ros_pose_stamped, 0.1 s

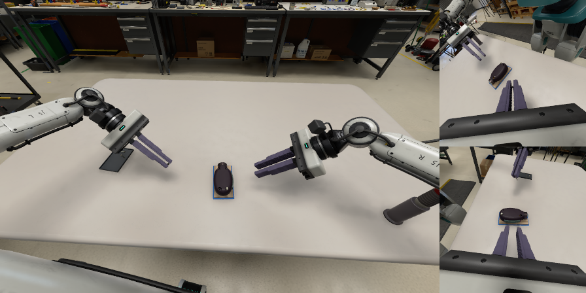R 465 -44 97, -7 74 -67, 100 9 0, 20. L 421 242 113, -15 -77 -63, -83 44 -34, 6. Base. Head 12 47. Camera 148 16 523, 67 14 -73, 20 -98 0
right_pose: {position: {x: 0.4648, y: -0.0436, z: 0.0967}, orientation: {x: -0.617, y: -0.674, z: -0.274, w: 0.299}}
right_gripper: {position: 0.0205}
left_pose: {position: {x: 0.4212, y: 0.2425, z: 0.1132}, orientation: {x: 0.402, y: -0.807, z: 0.343, w: 0.265}}
left_gripper: {position: 0.0061}
base: {forward: 0.0000, left: 0.0000, turn_left: 0.000}
head: {pan: 0.206, tilt: 0.824}

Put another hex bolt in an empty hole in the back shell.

left_pose: {position: {x: 0.4155, y: 0.1924, z: 0.1149}, orientation: {x: 0.438, y: -0.740, z: 0.384, w: 0.337}}
left_gripper: {position: 0.0001}
